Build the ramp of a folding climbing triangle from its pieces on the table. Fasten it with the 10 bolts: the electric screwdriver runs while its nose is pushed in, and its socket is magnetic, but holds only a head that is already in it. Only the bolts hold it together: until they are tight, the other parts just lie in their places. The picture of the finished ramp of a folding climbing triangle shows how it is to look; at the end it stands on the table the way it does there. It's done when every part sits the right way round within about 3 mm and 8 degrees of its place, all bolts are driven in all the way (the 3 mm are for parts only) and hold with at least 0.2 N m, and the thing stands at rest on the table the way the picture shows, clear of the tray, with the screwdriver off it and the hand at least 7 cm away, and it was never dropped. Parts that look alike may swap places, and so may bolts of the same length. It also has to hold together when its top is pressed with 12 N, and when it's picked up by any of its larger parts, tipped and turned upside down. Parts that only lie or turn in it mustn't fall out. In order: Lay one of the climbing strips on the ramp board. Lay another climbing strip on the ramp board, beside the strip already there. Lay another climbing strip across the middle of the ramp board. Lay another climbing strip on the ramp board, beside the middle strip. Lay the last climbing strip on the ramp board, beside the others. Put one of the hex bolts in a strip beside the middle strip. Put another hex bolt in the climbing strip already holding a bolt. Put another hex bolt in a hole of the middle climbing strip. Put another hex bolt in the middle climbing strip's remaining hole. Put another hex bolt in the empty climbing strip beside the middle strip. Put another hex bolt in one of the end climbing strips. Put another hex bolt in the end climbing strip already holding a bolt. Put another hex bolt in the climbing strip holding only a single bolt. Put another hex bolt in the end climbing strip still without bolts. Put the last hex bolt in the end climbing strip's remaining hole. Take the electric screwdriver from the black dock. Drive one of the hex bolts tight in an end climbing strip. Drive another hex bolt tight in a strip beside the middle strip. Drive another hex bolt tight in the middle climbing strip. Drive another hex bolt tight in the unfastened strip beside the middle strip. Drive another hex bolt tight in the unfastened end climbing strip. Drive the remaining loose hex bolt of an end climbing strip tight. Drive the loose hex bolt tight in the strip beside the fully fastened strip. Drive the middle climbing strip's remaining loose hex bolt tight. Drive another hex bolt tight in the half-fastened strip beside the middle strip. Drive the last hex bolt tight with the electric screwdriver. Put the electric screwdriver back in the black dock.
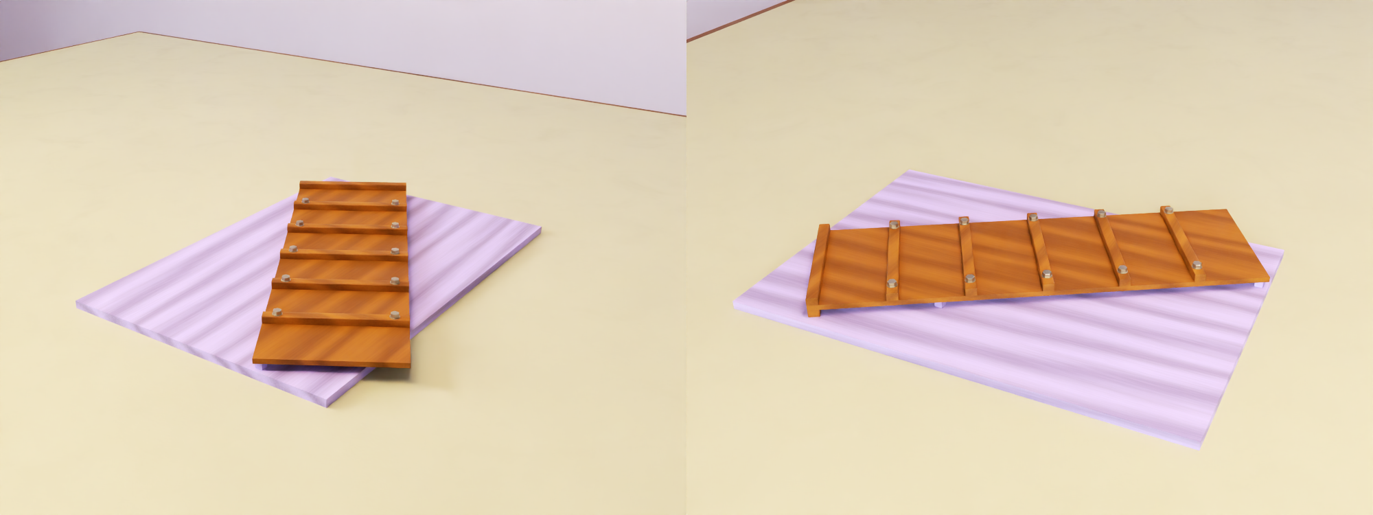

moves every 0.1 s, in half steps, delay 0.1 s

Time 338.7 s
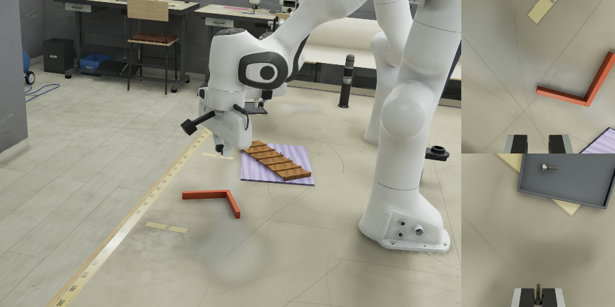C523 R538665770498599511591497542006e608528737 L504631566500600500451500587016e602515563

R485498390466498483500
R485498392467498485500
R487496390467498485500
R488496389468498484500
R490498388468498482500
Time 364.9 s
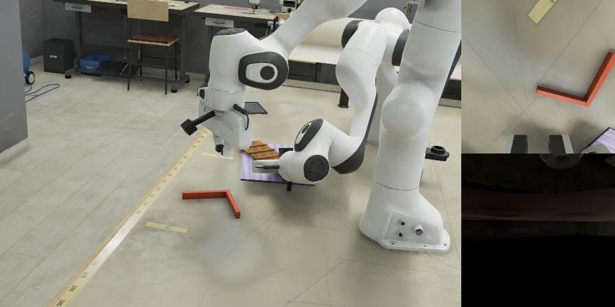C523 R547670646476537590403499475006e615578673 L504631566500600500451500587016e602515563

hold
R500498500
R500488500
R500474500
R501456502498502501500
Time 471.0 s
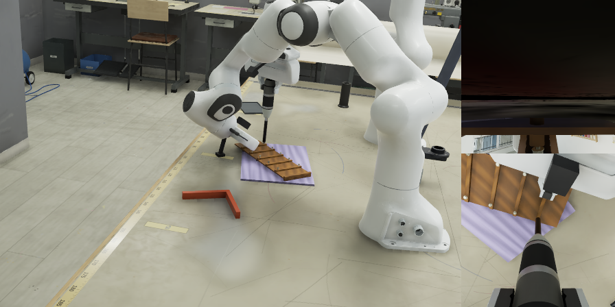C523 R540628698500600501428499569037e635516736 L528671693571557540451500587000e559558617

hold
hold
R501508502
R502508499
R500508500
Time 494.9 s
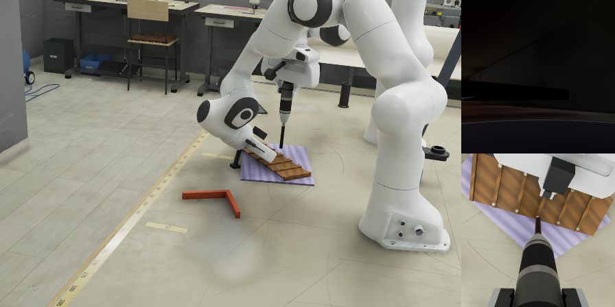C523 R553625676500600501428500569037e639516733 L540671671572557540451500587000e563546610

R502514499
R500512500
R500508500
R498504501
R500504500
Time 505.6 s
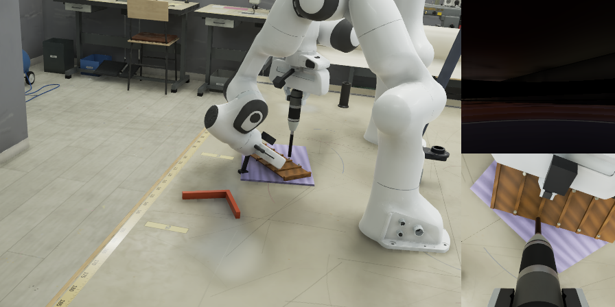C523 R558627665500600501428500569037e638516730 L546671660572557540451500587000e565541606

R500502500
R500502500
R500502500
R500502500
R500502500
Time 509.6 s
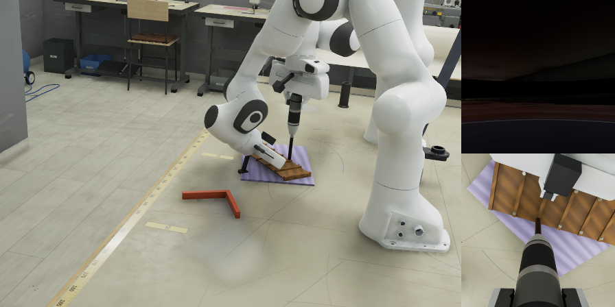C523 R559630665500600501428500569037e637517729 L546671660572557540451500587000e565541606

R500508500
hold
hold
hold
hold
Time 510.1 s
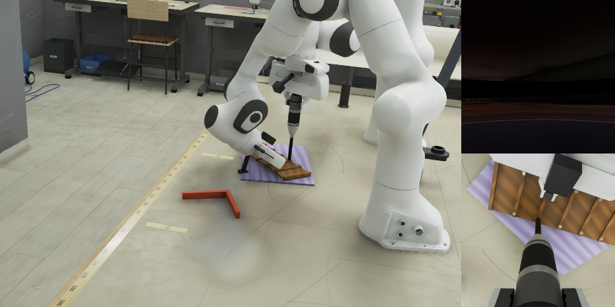C523 R558630665501600501428500569037e636517729 L546671660572557540451500587000e565541606

hold
hold
hold
hold
hold
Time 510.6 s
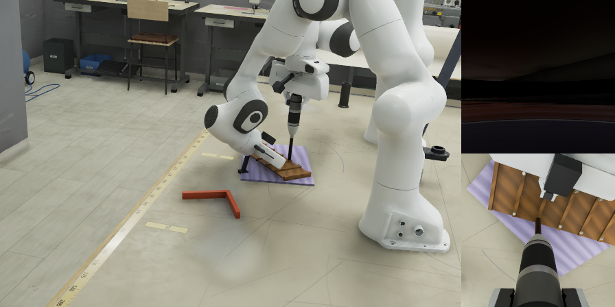C523 R559630665501600501427500568037e636517729 L546671660572557540451500587000e565541606

hold
hold
hold
hold
hold
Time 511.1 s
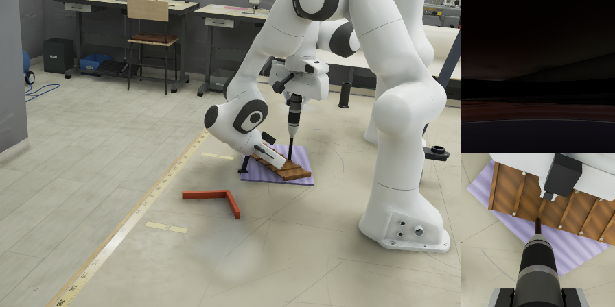C523 R558630665501600501428500569037e636517729 L546671660572557540451500587000e565541606

hold
hold
hold
R503504501
R503500501
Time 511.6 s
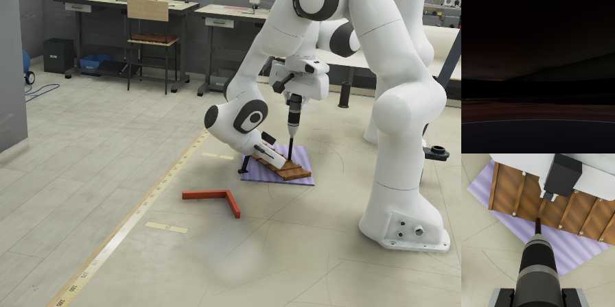C523 R559630665500600501428500569037e636517729 L546671660572557540451500587000e565541606

R502492499
R502486499
R500480500 L501502497
R500474500 L499494496
R502478495 L498486490
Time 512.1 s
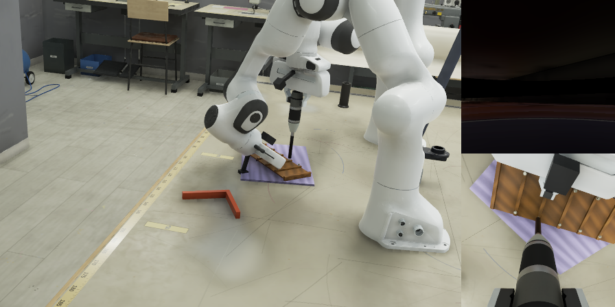C523 R559626665500600501428500569037e638516730 L546671659572557540451500587000e565541606

R509484484 L500480483
R520488467 L513486467
R527490453 L526494456
R526492454 L528500455
R518496468 L522504466
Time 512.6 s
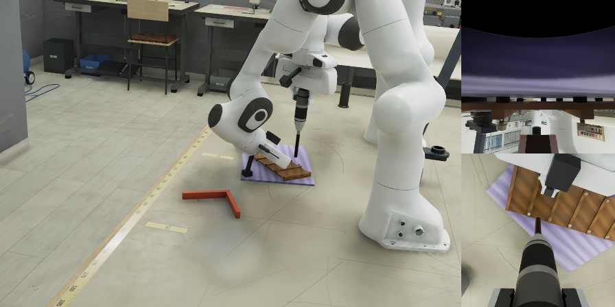C523 R564624657500600501428499569037e639516729 L550668651571557540451500587000e568536602

R509496484 L515510482
L511514494
L504512500
R500498500 L503508501
hold
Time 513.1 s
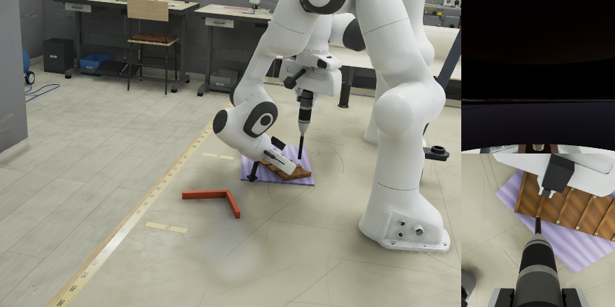C523 R565624654500600501428500569037e639516729 L553671648572557540451500587000e568536602

L500502500
L500504500
L500504500
L500504500
L500506500
hold
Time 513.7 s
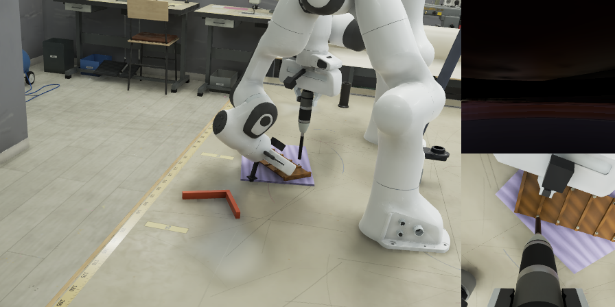C523 R565624654500600501428500569037e639516729 L552671649572557540451500587000e567537602

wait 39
R500500500
R501506497
R501512497
R502514499
R502512499
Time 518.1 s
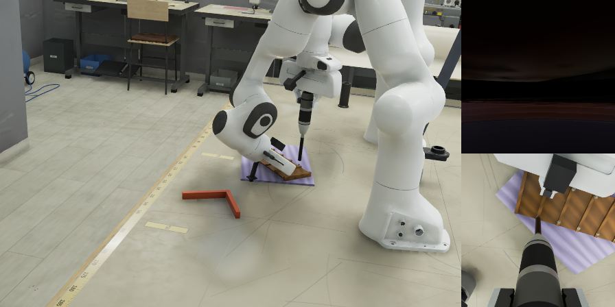C523 R565626654500600501428500569037e638517728 L552671649572557540451500587000e567537602

R500508500
R500504500
R498502501
R498504501
R500506500
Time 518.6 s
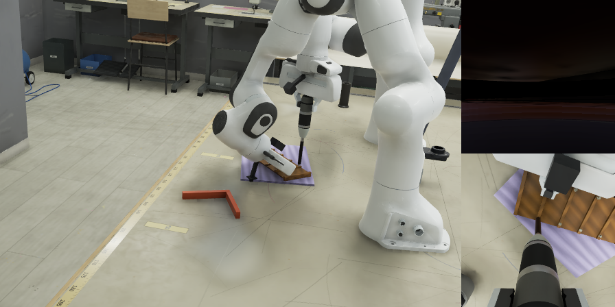C523 R565628654500600501428500569037e637517727 L552671649572557540451500587000e567537602

R500508500
R500510500
hold
R500508500
hold
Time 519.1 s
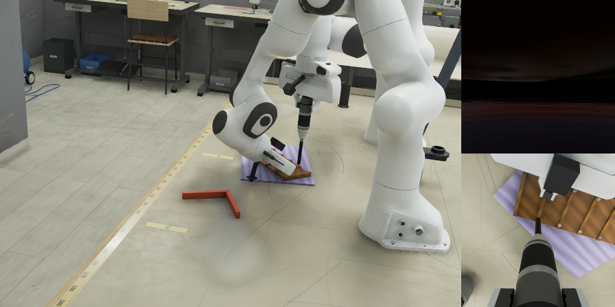C523 R565628654500600501428500569037e637517727 L552671649572557540451500587000e567537602

R500506500
hold
hold
R500506500
R501508502
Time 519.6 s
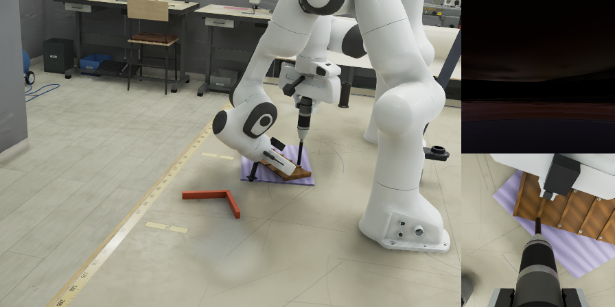C523 R565629654500600501428500569037e637517726 L552671649572557540451500587000e567537602

hold
hold
R500506500
hold
hold
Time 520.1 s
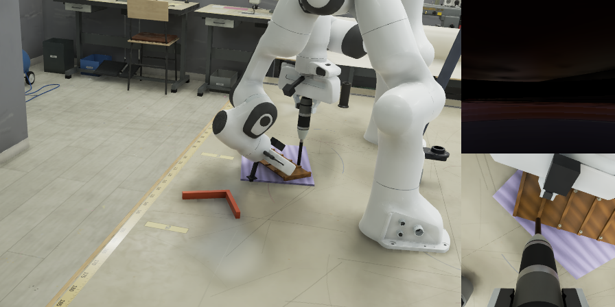C523 R565629654500600501428500569037e636517726 L552671649572557540451500587000e567537602

hold
R501508502
hold
R500508500
R500508500
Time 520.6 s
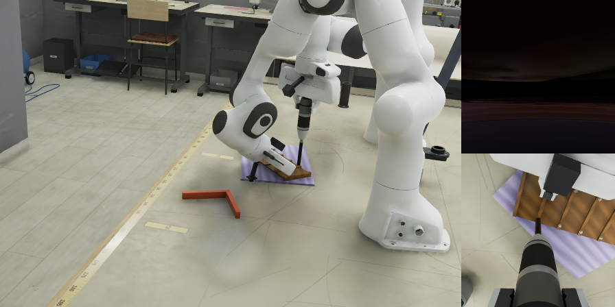C523 R565629654500600501428500569037e636518726 L552671649572557540451500587000e567537602

hold
hold
R501508502
hold
R500508500
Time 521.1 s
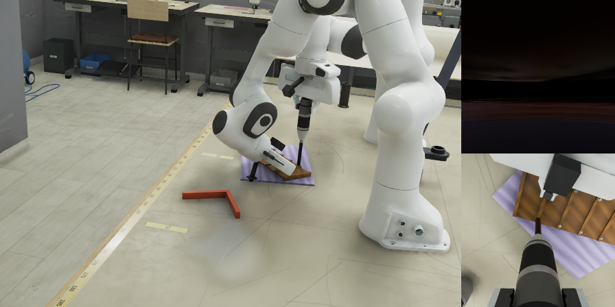C523 R565629654501600501428500569037e636518726 L552671649572557540451500587000e567537602

R502508499
hold
R503508501
hold
R501508502
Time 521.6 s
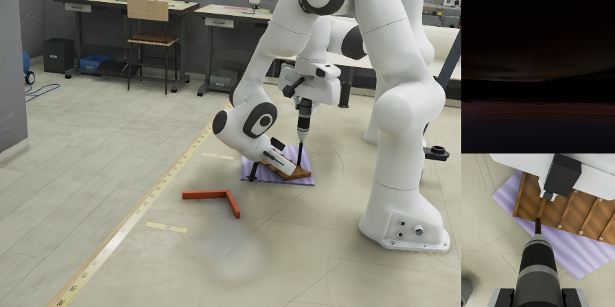C523 R565630654500600501428500569037e636518726 L552671649572557540451500587000e567537602

hold
R500508500
hold
hold
hold
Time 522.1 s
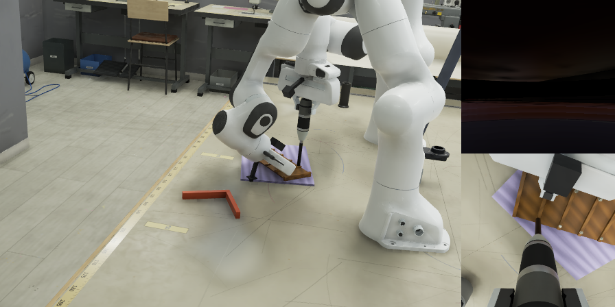C523 R565630654501600501428500569037e636518726 L552671649572557540451500587000e567537602

hold
hold
hold
hold
hold
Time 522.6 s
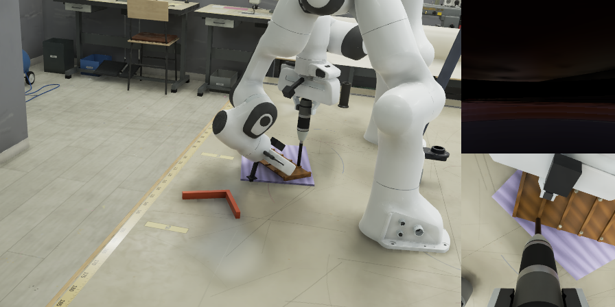C523 R565630654501600501428500569037e636518726 L552671649572557540451500587000e567537602

hold
hold
hold
hold
hold
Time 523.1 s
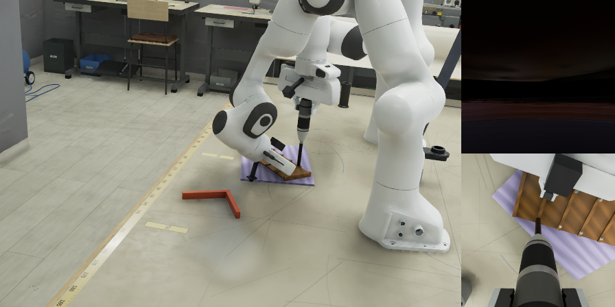C523 R565630654501600501428500569037e636518726 L552671649572557540451500587000e567537602

hold
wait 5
R501500502
R500492500
R500480500
R500472500 L501502497
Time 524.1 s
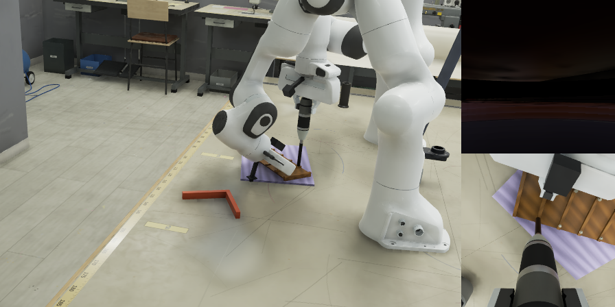C523 R565629654500600501428500569037e637517727 L552671649572557540451500587000e567537602

R500470500 L499492496
R500482500 L495476498
L488454496
L485438495
L485428493500498500500
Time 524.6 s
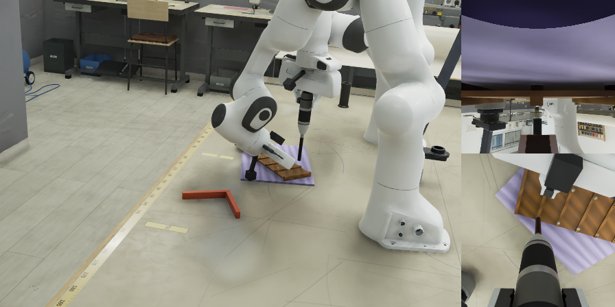C523 R565625654500600501428500569037e638517728 L550663648571558540451500587000e571532598

L486422497500496500500
L480412499498496501500
L478402500498494501500
L473396497499492503500
L466402494499490503500
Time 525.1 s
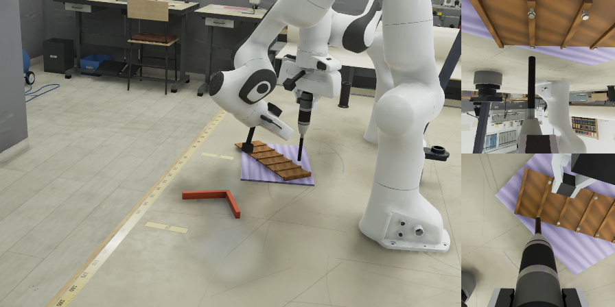C523 R565625654500600501428500569037e638517728 L545639647568559543446500584000e584521586

R498496501 L447424490499486503500
L436462488497482503500
L440526488497484503500
L452578492497488503500
L467606493498490501500
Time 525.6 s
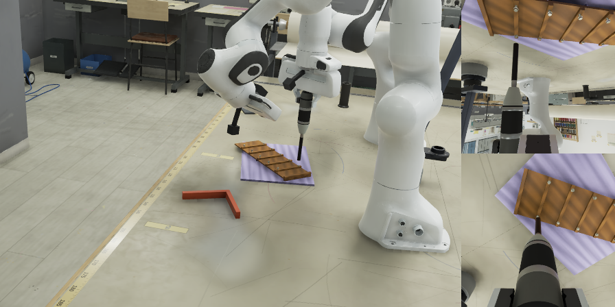C523 R564625654500600501428500569037e638517728 L531636644560563550436501577000e582522585

L474608495499490503500e438542547
L482608496499492503500
R500498500 L482600498499494503500
L487588499499494503500
L491576499
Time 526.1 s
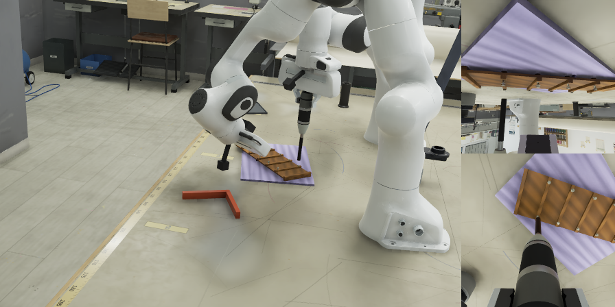C523 R565625654500600501428500569037e638517728 L526662643556564553431500572000e567533595

L496562501
L498548501
L501532502
L501520502
L501510502
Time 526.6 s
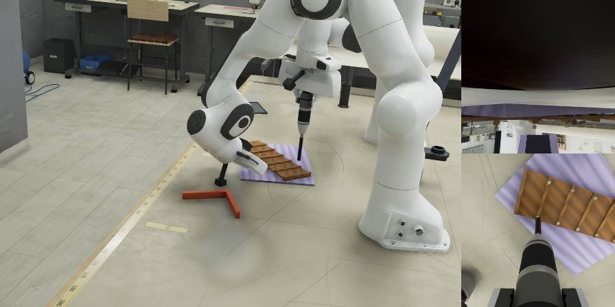C523 R565625654500600501428500569037e638517728 L525673643555564553430500572000e561540599

hold
hold
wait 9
R499498498
R494498496 L499504503
R484498491 L499506503
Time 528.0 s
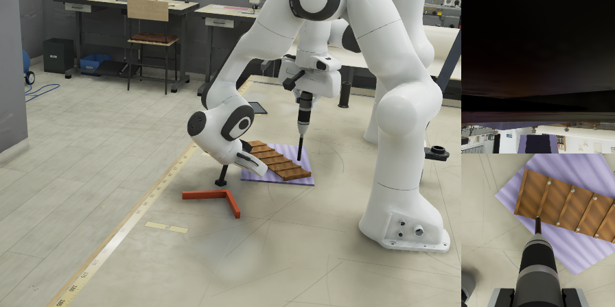C523 R564625654500600501428500569037e638517728 L525673644555564553430500572000e561541599

R463496482 L501508502
R446494471 L500506500
R438494466 L500504500498500501500
R441494467e463520465 L500502500
R457494476 L500502500
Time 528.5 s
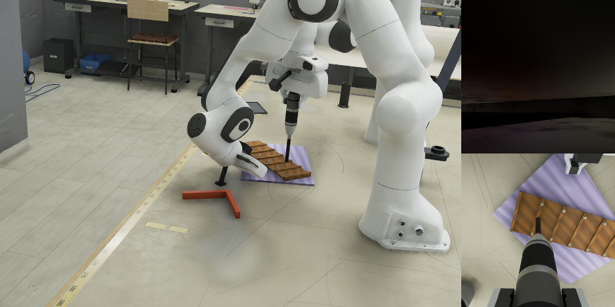C523 R551624647501600501428500569037e629521721 L525675644555565553430500572000e560541600

R475496484 L500504500
L500504500
R497498499 L502506499
hold
L501508497
R500498500 L501510497
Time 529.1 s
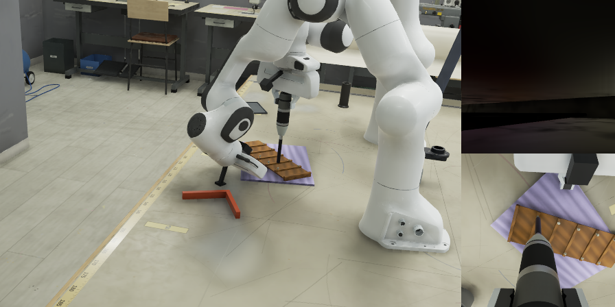C523 R548624645500600501428500569037e627522719 L525675644555565553430500572000e560541600

hold
L504512499
hold
hold
hold
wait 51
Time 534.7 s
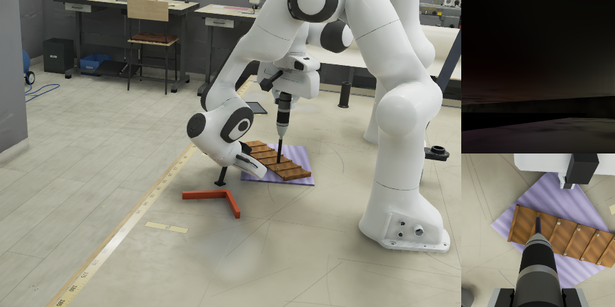C523 R548624645500600501428500569037e627522719 L525675644555565553430500572000e560542600

hold
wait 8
R500502500
R501508502
R501512502
R500514500
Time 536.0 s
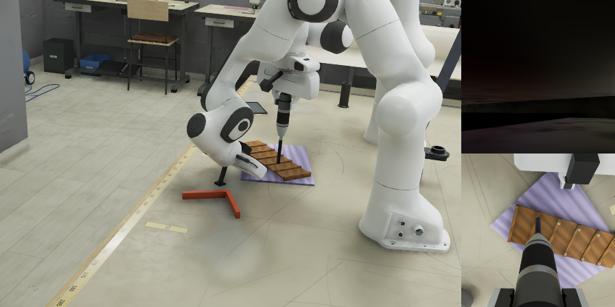C523 R548625645500600501428500569037e626523718 L525675644555565553430500572000e560542600

R501510497
R502508499
R500504500
R501506502
R500506500
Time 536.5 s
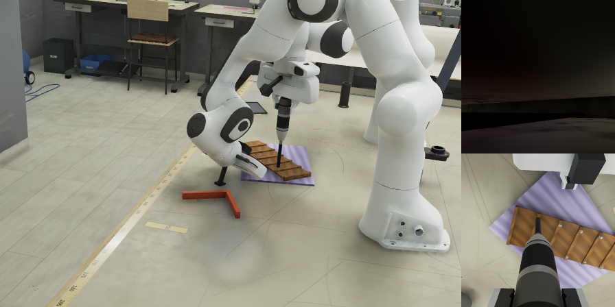C523 R548628645500600501428500569037e626523718 L525675644555565553430500572000e560542600

R500508500
R500510500
R500510500
hold
R501508502
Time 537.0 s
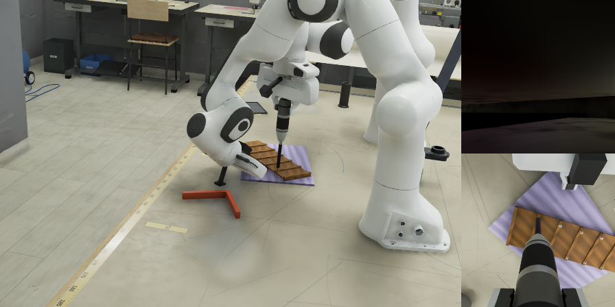C523 R548628644500600501428500569037e625524717 L525675644555565553430500572000e560542600

hold
R501508502
hold
hold
hold
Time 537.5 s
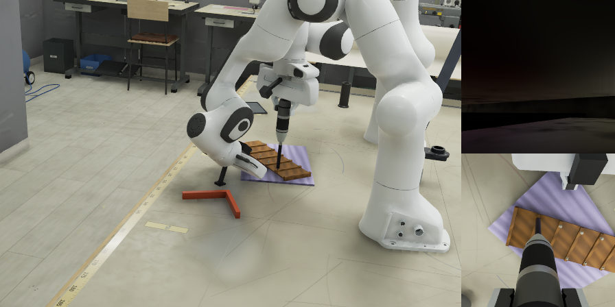C523 R548629645500600501428500569037e625524717 L525675644555565553430500572000e560542600

hold
hold
hold
R500508500
hold
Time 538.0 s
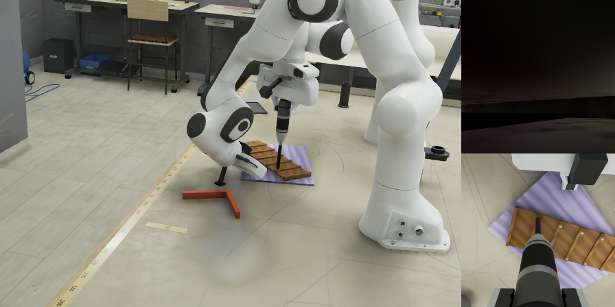C523 R548629645500600501428500569037e625524717 L525675644555565553430500572000e560542600

R501508502
hold
R501508502
hold
R500508500
